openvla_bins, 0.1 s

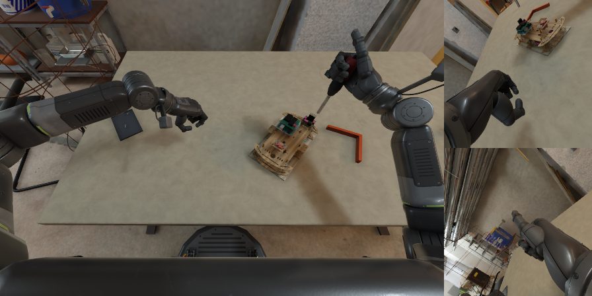R 268 -224 448, -96 -26 6, 26 -87 42, 0, tips 66 94 79, 22 33 71, 5 28 62, -11 27 62, -31 56 80. L -98 -69 604, 0 52 85, -87 42 -26, 4, tips 17 -33 106, 18 -61 108, 7 -44 74, -10 -40 66, -21 -39 59. Base. Head 0 55. Camera 590, 0 -53 -85

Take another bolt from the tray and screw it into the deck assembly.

127 128 128 128 128 128 0 128 128 128 128 128 128 128 128 128 128 128 128 128 128 128 127 128 128 128 128 128 9 128 128 128 128 128 128 128 128 128 128 128 128 128 128 128 128 149 128 128 128
